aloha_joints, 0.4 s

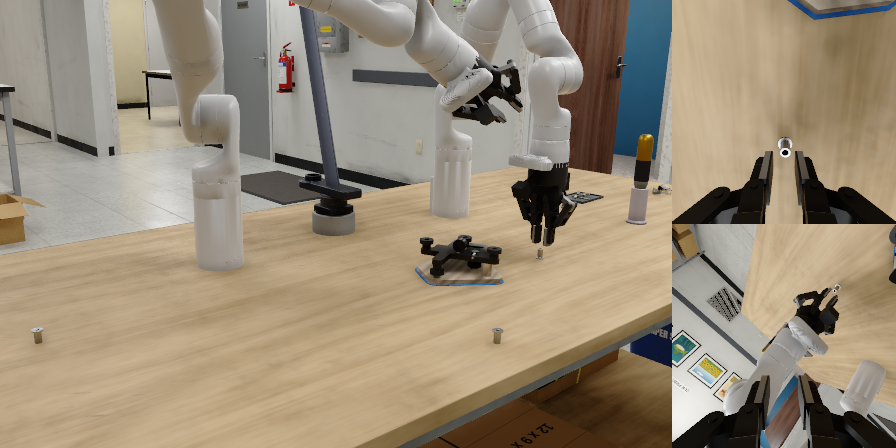R joints -33 50 -81 106 -4 27 112, 450 27 1077, 0 87 -50, -71 -35 -61, 26. L joints 26 33 10 117 -11 30 82, 425 206 816, 0 0 -100, -100 0 0, 20. Camera 1216 -934 1189, -76 59 -26, 61 79 0
[0.456, 0.582, 0.182, 2.049, -0.198, 0.527, 1.435, 0.23, -0.575, 0.877, -1.411, 1.855, -0.075, 0.468, 1.961, 0.31]

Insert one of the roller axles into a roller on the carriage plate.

[0.454, 0.596, 0.176, 2.054, -0.202, 0.509, 1.436, 0.23, -0.576, 0.878, -1.411, 1.856, -0.075, 0.467, 1.962, 0.31]
